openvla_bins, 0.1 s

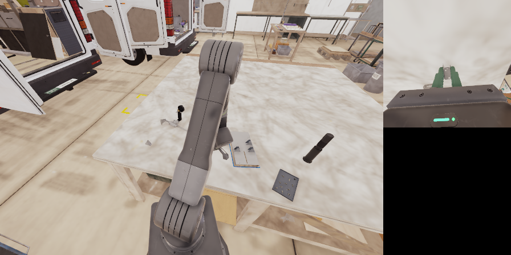R 64 147 864, -38 45 81, -61 54 -58, 16. Base. Camera 735, 0 -73 -68

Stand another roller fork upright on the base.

128 126 128 120 132 117 0 128 128 128
